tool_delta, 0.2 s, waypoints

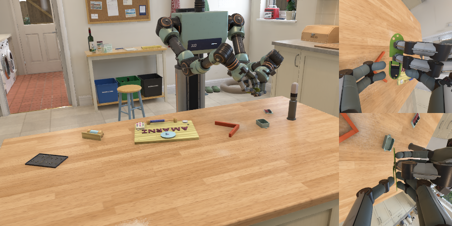R 390 395 1393, 65 75 5, 61 -57 55, 1, tips 0 -10 145, 12 8 147, -12 8 146. L 381 415 1427, -63 57 -52, -65 -76 -4, 37, tips 0 28 130, 12 -26 131, -12 -26 131. Base. Camera 617, -1 34 94, 100 4 0

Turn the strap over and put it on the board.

R500500500500500500499t500512495i500489496m500491496 L500501486500500500501t500500500i500500500m500500500 B500500500
